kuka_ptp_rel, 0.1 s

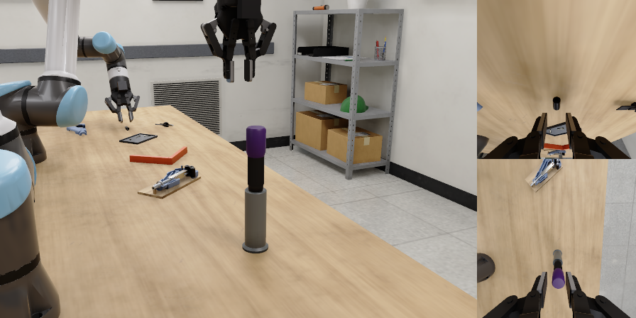R joints -1 -11 104 93 90 -90, 471 -291 1080, 0 0 -100, 100 -2 0, 28. L joints -64 22 108 98 75 23, 423 712 811, 0 -57 -82, 100 1 0, 28. Camera 148 -1066 1163, 37 89 -29, 92 -38 0

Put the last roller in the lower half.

L: PTP_REL {A1 -0.56, A2 2.18, A3 -2.40, A4 -4.21, A5 -0.94, A6 -1.55}
